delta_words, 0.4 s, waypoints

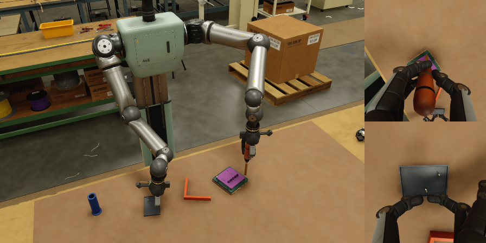R -182 1155 945, -15 99 5, -16 -7 98, 6, tips 0 -13 128, 23 102 129, 0 11 130, -23 103 129. L 271 995 1082, -1 100 3, 3 3 -100, 22, tips 0 22 145, 23 4 141, 0 -18 146, -23 -11 147. Base. Camera 1190, -3 59 81, 100 5 0

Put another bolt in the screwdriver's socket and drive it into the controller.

R down 10 tipaway 0 open 1t500500500i500500500m500500500r500500500 L up 1 close 14t500479491i500500500m500515494r500516493 B500500500
